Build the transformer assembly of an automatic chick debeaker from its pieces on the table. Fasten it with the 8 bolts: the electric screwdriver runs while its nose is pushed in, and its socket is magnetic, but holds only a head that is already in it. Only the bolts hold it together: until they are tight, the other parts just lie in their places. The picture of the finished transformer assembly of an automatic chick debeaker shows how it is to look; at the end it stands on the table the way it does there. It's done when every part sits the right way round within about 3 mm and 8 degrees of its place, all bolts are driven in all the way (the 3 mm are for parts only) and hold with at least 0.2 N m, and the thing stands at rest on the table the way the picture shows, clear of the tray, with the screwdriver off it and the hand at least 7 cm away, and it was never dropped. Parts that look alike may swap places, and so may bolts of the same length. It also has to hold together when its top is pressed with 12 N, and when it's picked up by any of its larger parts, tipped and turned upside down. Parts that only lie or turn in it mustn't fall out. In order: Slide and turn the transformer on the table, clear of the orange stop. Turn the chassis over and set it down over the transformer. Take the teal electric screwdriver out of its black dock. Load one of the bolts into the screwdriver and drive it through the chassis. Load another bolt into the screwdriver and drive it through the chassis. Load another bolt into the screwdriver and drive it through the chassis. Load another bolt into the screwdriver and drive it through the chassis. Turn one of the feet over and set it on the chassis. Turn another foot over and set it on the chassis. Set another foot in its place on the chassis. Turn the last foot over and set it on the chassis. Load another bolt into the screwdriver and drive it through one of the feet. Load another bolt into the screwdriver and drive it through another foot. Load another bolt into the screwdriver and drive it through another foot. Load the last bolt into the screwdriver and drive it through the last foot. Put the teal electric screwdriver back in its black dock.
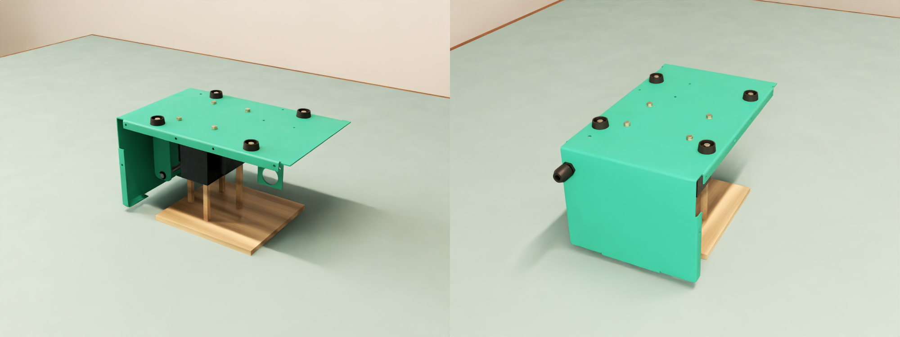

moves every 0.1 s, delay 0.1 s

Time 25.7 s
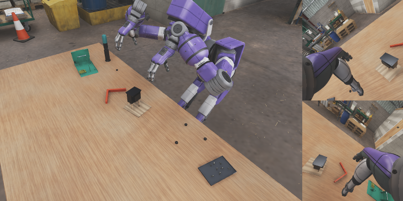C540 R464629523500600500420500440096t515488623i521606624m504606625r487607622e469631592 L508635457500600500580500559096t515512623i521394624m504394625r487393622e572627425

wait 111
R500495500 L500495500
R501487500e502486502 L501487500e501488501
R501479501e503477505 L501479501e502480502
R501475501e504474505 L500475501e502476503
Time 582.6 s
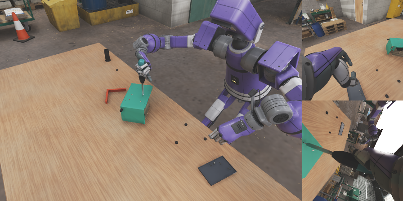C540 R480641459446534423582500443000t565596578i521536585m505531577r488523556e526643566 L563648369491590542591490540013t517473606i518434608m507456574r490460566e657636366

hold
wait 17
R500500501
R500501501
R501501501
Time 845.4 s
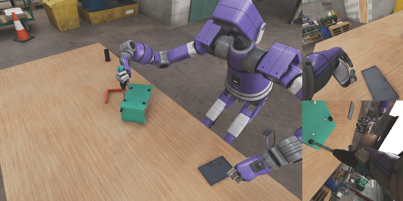C540 R453644450431536437569509429000t564596579i521533579m505530572r489524554e518658534 L579678349485594531589500545001t517465607i518441608m507457574r490460566e677633372

hold
hold
hold
hold
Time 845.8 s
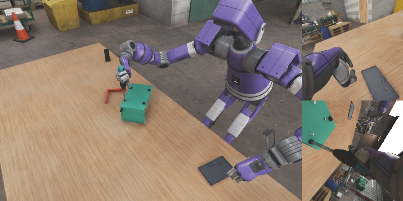C540 R453644450431536437569509429000t564596579i521533579m505530572r489524554e518658534 L579678349485594531589500545001t517465607i518441608m507457574r490460566e677633372

hold
hold
hold
hold
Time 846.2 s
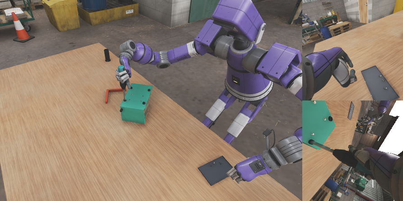C540 R453644450431536437569509429000t564596579i521533579m505530572r489524554e518658534 L579678349485594531589500545001t517465607i518441608m507457574r490460566e677633372

hold
hold
hold
hold
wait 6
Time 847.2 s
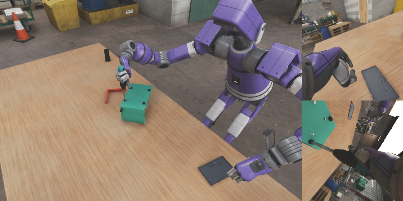C540 R453644450431536437569509429000t564596579i521533579m505530572r489524554e518658534 L579678349485594531589500545001t517465607i518441608m507457574r490460566e677633372

hold
hold
hold
hold
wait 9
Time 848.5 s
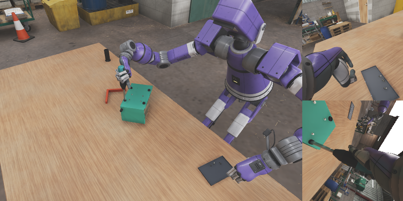C540 R453644450431536437569509429000t564596579i521533579m505530572r489524554e518658534 L579678349485594531589500545001t517465607i518441608m507457574r490460566e677633372

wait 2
L500502502499502499500
L499506506499506498500e496500498
L498511510498511497500
L497515514497516496500
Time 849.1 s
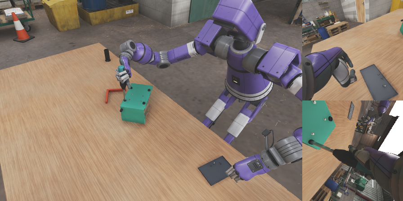C540 R453644450431536437569509429000t564596579i521533579m505530572r489524554e518659534 L578680350488595530592499539001t517465607i518441608m507457574r490460566e676633372

L497519518497520494500e485509496
L496521522496525494500
L495521526495531495500e478510494
L495521529495536495500e474509493
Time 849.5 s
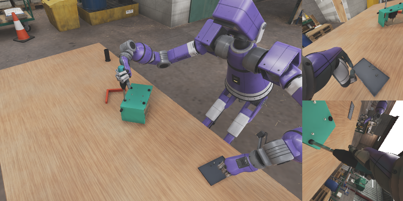C540 R453644450431536437569509429000t564596578i521533579m505530572r489524554e518658534 L578689359506596526600492506001t517465607i518441608m507457574r490460566e670637370

L494518529495540496500e470508493
L494516530496543497500e467506493
L495513530496548498500e464504494
L496509527497550500500e462501495
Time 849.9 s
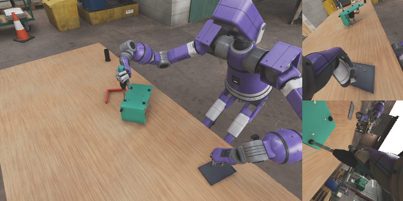C540 R453644450431536437569509429000t564596578i521533579m505530572r489524554e518658534 L576696371522597509584486447001t517465607i518441608m507457574r490460566e658640367

L496506524499550501500e462497496
L497503520500550501500e461494497
L497499515501547500500e463491499
L498496512502546500500e464489501
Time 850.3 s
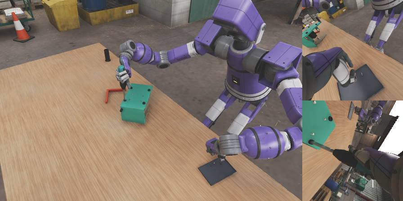C540 R453644450431536437569509429000t564596578i521533579m505530572r489524554e518659534 L575698380520597490524485404001t517465607i518441608m507457574r490460566e641639366

L498494509504543500500e467488502
L498492506505539499500e470487502
L499491504505534498500e474487503
L499491502505528497500e478487503
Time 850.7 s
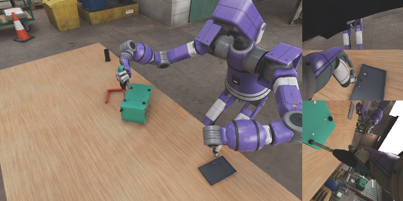C540 R453644450431536437569509429000t564596578i521533579m505530572r489524554e518659534 L574696384513598486463491407001t517465607i518441608m507457574r490460566e627634366

L500492501504522497500
L500494500503516498500e487492503
L499495500502511499500
L500498500501505499500
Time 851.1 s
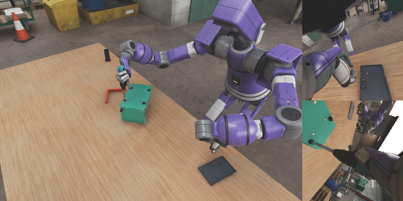C540 R453644450431536437569509429000t564596578i521533579m505530572r489524554e518659534 L574692384512598487436498423001t517465607i518441608m507457574r490460566e619630368

hold
L500500500500500500500
hold
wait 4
L500509500t500501500
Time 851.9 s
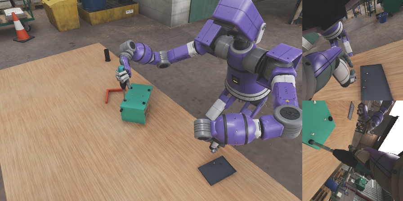C540 R453644450431536437569509429000t564596578i521533579m505530572r489524554e518658534 L574692384512598488434499425001t517465607i518441608m507457574r490460566e618629368

L500524501
L500532501i500499500
L500530500e495511503
L501521500
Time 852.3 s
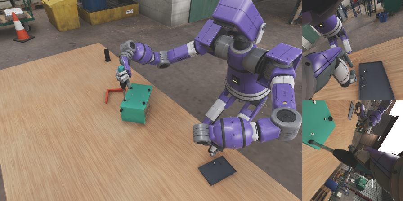C540 R453644450431536437569509429000t564596578i521533579m505530572r489524554e518658534 L574700384513598488434499425002t517466607i518441608m507457574r490460566e617633369

L500508500
hold
hold
hold
hold
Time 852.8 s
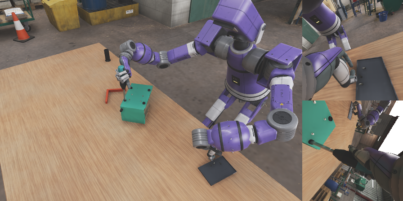C540 R453644450431536437569509429000t564596578i521533579m505530572r489524554e518659534 L574706385512598488434499425003t517466607i518440608m507457574r490460566e616635370

hold
hold
hold
hold
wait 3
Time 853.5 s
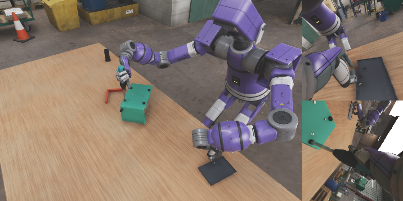C540 R453644450431536437569509429000t564596578i521533579m505530572r489524554e518659534 L574706384512598488434499425003t517466607i518440608m507457574r490460566e616635369

hold
hold
hold
hold
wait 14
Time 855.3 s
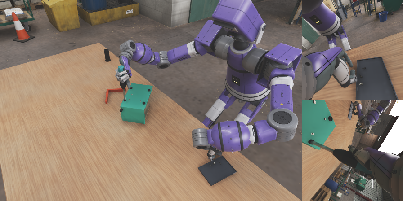C540 R453644450431536437569509429000t564596578i521533579m505530572r489524554e518659534 L574706385512598488434499425003t517466607i518440608m507457574r490460566e616635369

hold
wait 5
L502501499500500499500
L507504495499500497500
L511506491498500494500
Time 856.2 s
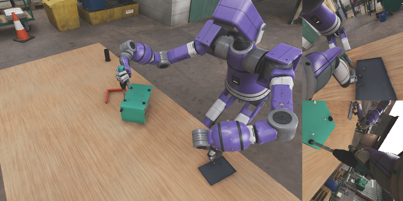C540 R453644450431536437569509429000t564596578i521533579m505530572r489524554e518659534 L574706384513598488434499425003t517466607i518440608m507457574r490460566e617635369

L513508490498499493500
L511509492498499494500
L507509494
L503508497499500498500
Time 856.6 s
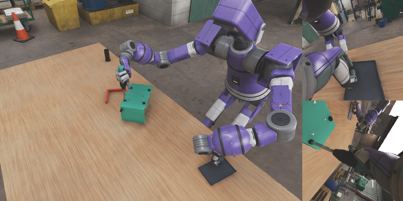C540 R453644450431536437569509429000t564596578i521533579m505530572r489524554e518659534 L580710380522596485435503424003t517466607i518440608m507457574r490460566e617637370

L501506499
L500505499
L500504499
L500503500
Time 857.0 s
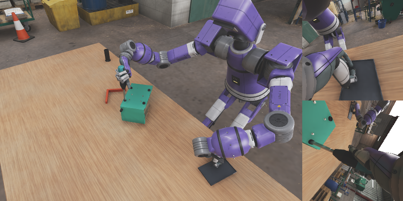C540 R453644450431536437569509429000t564596578i521533579m505530572r489524554e518659534 L581712379524596484435504424003t517466607i518440608m507457574r490460566e616639370

hold
Lt500501500
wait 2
L500501500t500501501
Lt500502501
Li500500499
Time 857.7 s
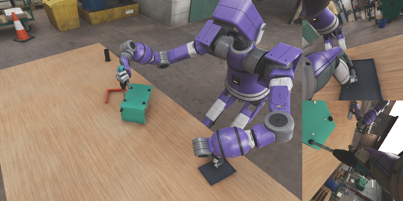C540 R453644450431536437569509429000t564596578i521533579m505530572r489524554e518659534 L580712379523596484435503424003t518466606i518440608m507457574r490460566e616639371

Lt500497501i500504500
Li501505500
hold
Lt500498501i501505500
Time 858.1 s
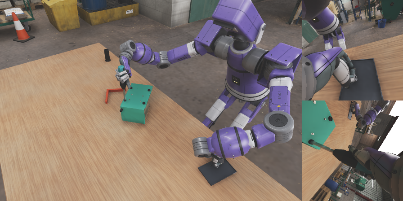C540 R453644450431536437569509429000t564596578i521533579m505530572r489524554e518659534 L580712379523596484435503424000t518464606i518443608m507457574r490460566e616639371

Lt499498500i500505499
hold
Lt499498500i500502500
Lt500497500
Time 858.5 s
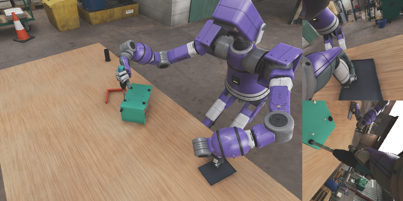C540 R453644450431536437569509429000t564596578i521533579m505530572r489524554e518659534 L580712379523596484435503424000t518462606i519448608m507457574r490460566e616639371

Lt500501500
Li500501499m500500499r500500499
hold
hold
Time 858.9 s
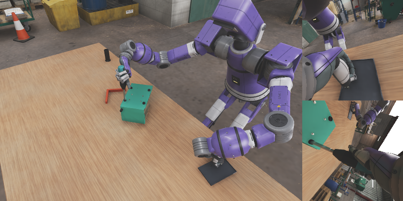C540 R453644450431536437569509429000t564596578i521533579m505530572r489524554e518659534 L581712379523596484435503424000t518462606i519448608m507457574r490460566e616639371

Lm500500499r500500499
hold
hold
hold
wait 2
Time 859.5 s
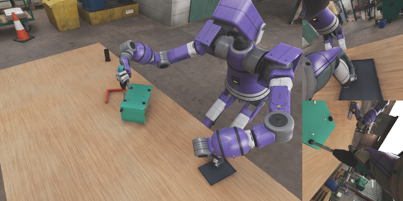C540 R453644450431536437569509429000t564596578i521533579m505530572r489524554e518659534 L581713379523596484435503424000t518462605i519448608m507457573r490460565e616639371

hold
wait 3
Lt500499500i500501499m500500499r500500499
L499499500i500502499m500500498r500500498
L499497500m500500497r500500497
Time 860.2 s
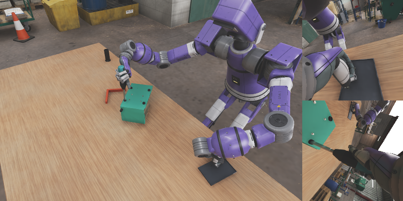C540 R453644450431536437569509429000t564596578i521533579m505530572r489524554e518659534 L580712379523596484435503424000t518462605i519449607m507457572r490460564e616639371

L500496500r500499498
L501495500t500498500m500499498r500499498
L500494500
L499495500
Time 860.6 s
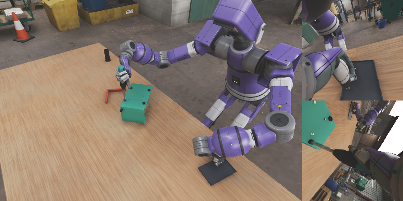C540 R453644450431536437569509429000t564596578i521533579m505530572r489524554e518659534 L580710379523596484435503424000t518462606i519449608m507456569r490459561e616638370

Lt500498499i501503499
hold
hold
L500500500i500502498
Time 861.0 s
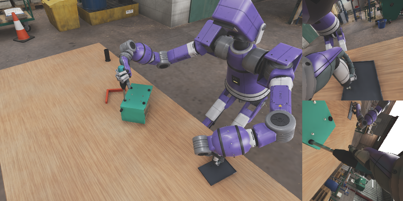C540 R453644450431536437569509429000t564596578i521533579m505530572r489524554e518659534 L580710379523596484435503424000t518462606i520449608m507456569r490459561e616638370

hold
hold
hold
hold
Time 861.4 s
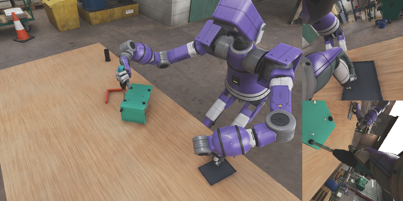C540 R453644450431536437569509429000t564596578i521533579m505530572r489524554e518659534 L580709379523596484435503424000t518462606i519449608m507456569r490459561e616638370

hold
hold
hold
hold
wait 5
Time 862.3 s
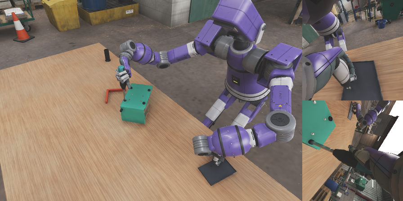C540 R453644450431536437569509429000t564596578i521533579m505530572r489524554e518659534 L580709379523596484435503424000t518462606i519449608m507456569r490459561e616638370

hold
hold
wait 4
R499499500 L500498500500499500500
R500496500 L500490499500495501500
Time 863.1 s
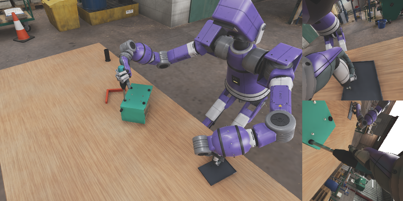C540 R453644450431536437569509429000t564596578i521533579m505530572r489524554e518659534 L580709380523596484435503424000t518462606i519449608m507456569r490459561e616638370

R500492500 L500484498500490503500e511489494
R500488501 L500485499499486505500
R500486501 L500489500499484507500
R501486500 L500493500499484508500
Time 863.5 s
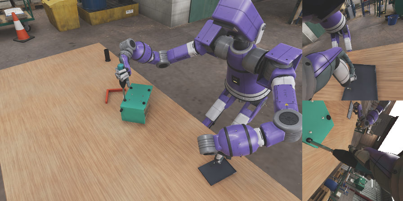C540 R453640451431535437569509429000t565596578i521533579m505530572r489524554e517658533 L580704379520597487448499414000t518462606i519449608m507456569r490459561e621634368

R501484499500500499500 L500495500498483508500
R502483498499499499500 L500496501498484508500
R503483497498499498500 L499496501499484507500
R504481494497499498500 L498496501499483506500
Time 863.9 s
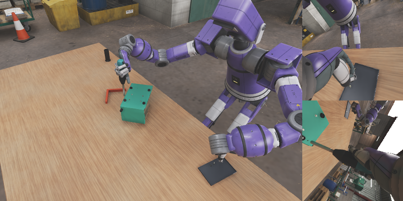C540 R453634450431534436570508429000t565596578i521533579m505530572r489524554e516655532 L579701379512599488472492404000t518462606i519449608m507456569r490459561e631633365

R505481492496499498500 L498497501499483505500e517495498
R506480492496499497500 L498498501499482503500
R506480493496498497500 L497498501500482501500
R506481493496498497500 L496498501500482501500
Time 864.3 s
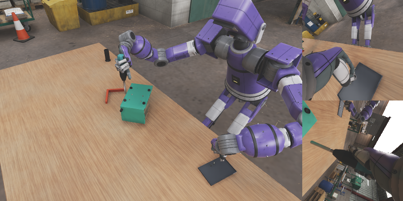C540 R455625447433532433571501430000t565596578i521533579m505530572r489524554e514652529 L578700380509599489499489401000t518462606i519449608m507456569r490459561e639631364

R505481492496499497500 L496498500500482500500
R505480492496499498500 L497498501500482500500
R506482492495498497500 L496498501500482501500
R508484491494498497500 L496498501500482501500
